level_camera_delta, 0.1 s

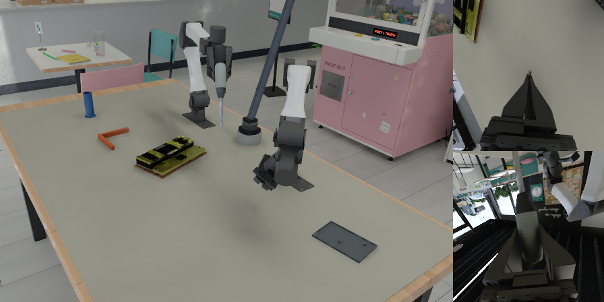R -8 414 1352, 9 4 -99, 100 0 9, 37. L 122 636 1088, -47 80 36, 80 57 -21, 2. Camera 723, 1 45 89, 100 -3 0

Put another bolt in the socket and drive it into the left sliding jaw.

R503500502499500500490 L485490519512490499498
